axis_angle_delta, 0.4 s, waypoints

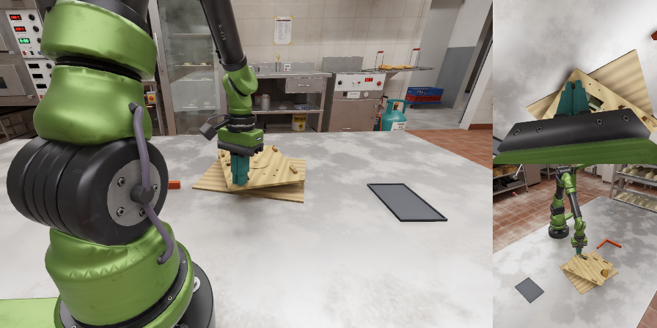R 308 -119 49, -4 3 -100, 59 81 0, 5. Camera -174 -122 314, 90 -2 -43, -3 -100 -1

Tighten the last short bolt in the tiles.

position: 0.1 0.1 0.0; rotation: 0.01 0.00 -1.00 17.2; gripper: 0.7
